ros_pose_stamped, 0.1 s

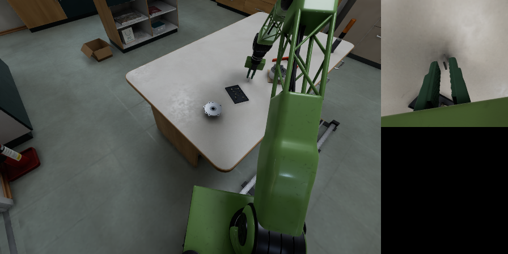R 960 -31 27, 1 0 -100, -15 -99 -1, 17. Base. Head 10 55. Camera 11 207 724, 57 10 -82, 17 -98 0
pose: {position: {x: 0.9605, y: -0.0309, z: 0.0271}, orientation: {x: -0.997, y: 0.073, z: -0.004, w: 0.003}}
gripper: {position: 0.0170}
base: {forward: 0.0000, left: 0.0000, turn_left: 0.000}
head: {pan: 0.174, tilt: 0.959}

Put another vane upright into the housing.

pose: {position: {x: 0.9616, y: -0.0317, z: 0.0201}, orientation: {x: -0.997, y: 0.073, z: -0.004, w: 0.003}}
